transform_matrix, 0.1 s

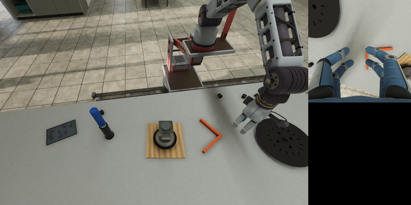R 993 -81 143, 0 0 -100, 46 -89 0, 39, tips 18 -32 147, 18 23 147, -18 23 147, -18 -24 147. Base. Camera 1234 -475 672, -62 6 -78, 13 99 -3
matrix: 0.886 0.464 -0.002 0.993 0.464 -0.886 0.001 -0.081 -0.002 -0.002 -1.000 0.143; gripper: 0.039; thumb: 0.018 -0.032 0.147; index: 0.018 0.023 0.147; middle: -0.018 0.023 0.147; ring: -0.018 -0.024 0.147
base: 0.000 0.000 0.000

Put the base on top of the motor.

matrix: 0.802 0.598 -0.001 1.004 0.598 -0.802 0.000 -0.030 -0.001 -0.001 -1.000 0.129; gripper: 0.028; thumb: 0.018 -0.023 0.147; index: 0.018 0.021 0.147; middle: -0.018 0.021 0.147; ring: -0.018 -0.021 0.147
